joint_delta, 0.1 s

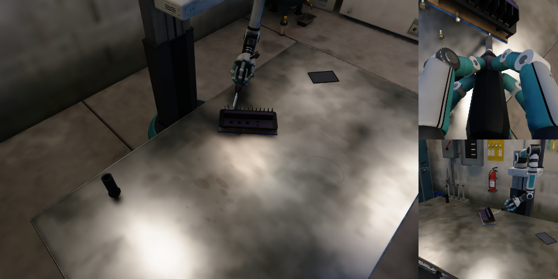R joints -35 69 116 -84 57 -66, 436 6 91, 37 -77 -52, -93 -27 -25, 26, tips 0 -20 144, 20 -6 145, 12 17 145, -13 18 145, -20 -7 145. Torso joints 832. Base. Camera 1103 -917 973, -45 47 -76, 73 69 -1

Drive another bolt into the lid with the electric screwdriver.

R499509492503512497485t499520487i467523469m475468465r533474465l529506481 B500500500
